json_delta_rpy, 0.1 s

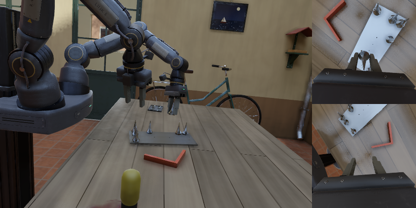R 412 -171 230, 6 29 -96, 91 -41 -7, 48. L 558 79 139, -5 -25 -97, -56 81 -18, 32. Base. Camera 509 -964 415, -3 97 -23, 99 5 9

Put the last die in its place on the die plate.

{"right": {"position": {"x": -0.4, "y": -13.5, "z": 1.5}, "rotation": {"roll": -3.7, "pitch": 0.8, "yaw": -1.0}}, "left": {"position": {"x": 14.3, "y": 7.9, "z": -7.2}, "rotation": {"roll": 2.7, "pitch": 0.2, "yaw": 6.8}, "grip": 0.20}}
